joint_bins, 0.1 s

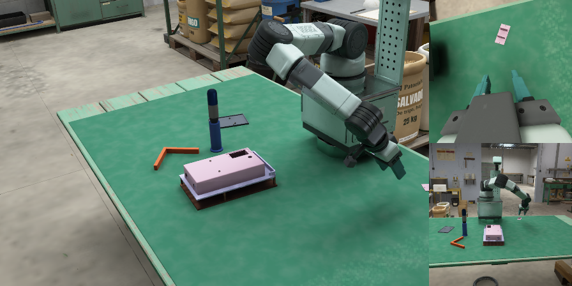R joints -11 75 63 113 -47 49 -84, 121 333 109, -54 0 -84, 0 100 0, 48. Camera 1069 1182 854, -38 -80 -46, -88 46 -8

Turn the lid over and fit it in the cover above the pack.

113 134 129 116 129 144 114 131
